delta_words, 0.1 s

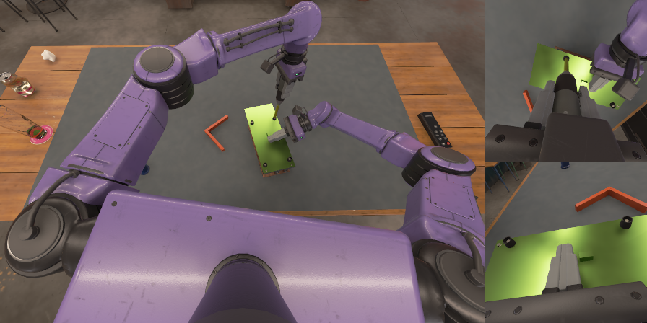R 116 634 345, -85 48 -21, -24 0 97, 0. L 137 479 451, 0 100 0, 37 0 -93, 33. Base. Camera 722, 0 93 36, 100 0 0

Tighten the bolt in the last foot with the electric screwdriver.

R down 4 tipright 1 open 1 L down 2 away 3 tipaway 0 close 10 B500500500
